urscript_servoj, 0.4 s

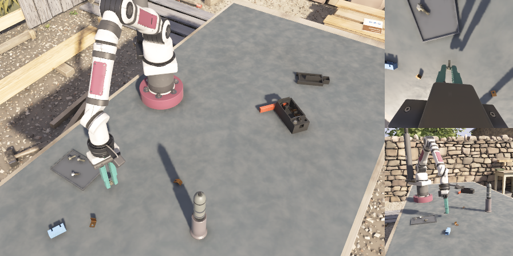R joints 117 45 95 -7 40 112, -201 -410 41, -1 -10 -100, 88 47 -6, 13. Camera -66 -1007 880, 13 67 -73, 98 -18 0
servoj([2.0429, 0.7889, 1.6641, -0.1221, 0.7004, 1.9538])
rq_move(212)

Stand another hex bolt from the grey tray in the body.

servoj([1.9029, 0.8287, 1.5885, 0.0904, 0.8122, 1.6633])
rq_move(254)
